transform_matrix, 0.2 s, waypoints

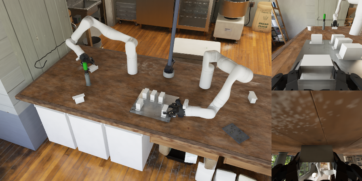R 143 -718 26, 22 73 -64, -96 29 0, 66. L 499 112 49, -3 -97 -24, -100 3 0, 65. Camera 1689 368 1190, -72 -30 -62, -36 93 -3
right matrix: -0.187 -0.957 0.220 0.143 -0.614 0.289 0.735 -0.718 -0.767 0.002 -0.642 0.026; gripper: 0.066
left matrix: -0.002 -1.000 -0.027 0.499 -0.244 0.027 -0.969 0.112 0.970 0.004 -0.244 0.049; gripper: 0.065

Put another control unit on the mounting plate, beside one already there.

right matrix: -0.187 -0.957 0.220 0.143 -0.614 0.289 0.734 -0.718 -0.767 0.002 -0.642 0.026; gripper: 0.056
left matrix: -0.004 -1.000 -0.022 0.499 -0.246 0.022 -0.969 0.112 0.969 0.002 -0.246 0.048; gripper: 0.056
